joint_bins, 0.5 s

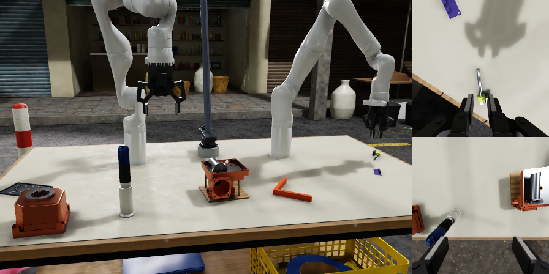R joints -18 26 -49 82 20 81 149, 494 -228 307, 0 0 -100, 0 100 0, 85. L joints -51 27 28 113 -14 40 137, 176 726 125, -4 7 -100, -77 -63 -1, 20. Camera 1592 -265 513, -96 15 -25, 16 99 0

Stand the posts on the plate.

128 128 128 128 128 128 128 255 102 156 115 124 109 103 137 62
